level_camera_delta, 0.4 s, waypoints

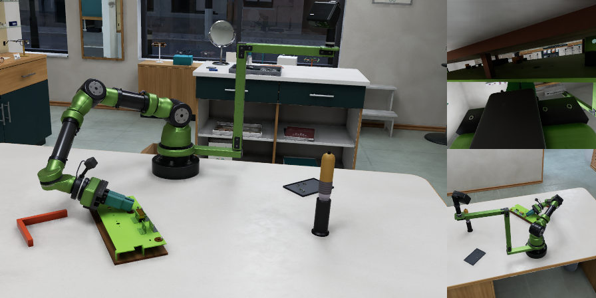R -242 563 1214, 94 34 5, -5 1 100, 6. Camera 612, 1 31 95, 100 -4 0

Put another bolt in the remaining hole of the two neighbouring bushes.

R500497500500501500515
